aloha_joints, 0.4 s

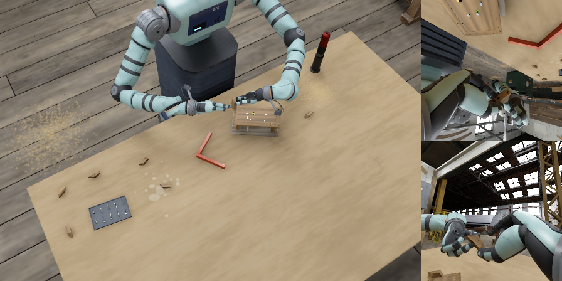R joints 19 46 -7 119 107 -27 3, 502 -154 229, 25 89 -39, 74 8 66, 18, tips 13 18 105, 13 61 105, 5 36 62. L joints 78 26 -55 65 -65 88 -60, 505 -111 224, -8 -98 20, 74 8 67, 5, tips 14 -27 104, 14 -52 105, 6 -38 52. Torso joints 194. Base. Camera 1254 -688 1492, -44 27 -86, 53 85 0
[1.357, 0.455, -0.965, 1.141, -1.126, 1.529, -1.049, 0.06, 0.014, -0.027, 0.104, 0.014, -0.052, 0.105, 0.006, -0.038, 0.052, 0.331, 0.811, -0.114, 2.071, 1.869, -0.475, 0.044, 0.22, 0.013, 0.018, 0.105, 0.013, 0.061, 0.105, 0.005, 0.036, 0.062, 0.194, 0.000, 0.000, 0.000]

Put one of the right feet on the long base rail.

[1.357, 0.454, -0.965, 1.140, -1.126, 1.529, -1.050, 0.00, 0.015, -0.037, 0.101, 0.015, -0.041, 0.102, 0.006, -0.037, 0.053, 0.369, 0.864, -0.168, 2.074, 1.773, -0.441, 0.150, 0.22, 0.013, 0.019, 0.105, 0.013, 0.061, 0.105, 0.005, 0.036, 0.063, 0.194, 0.000, 0.000, 0.000]
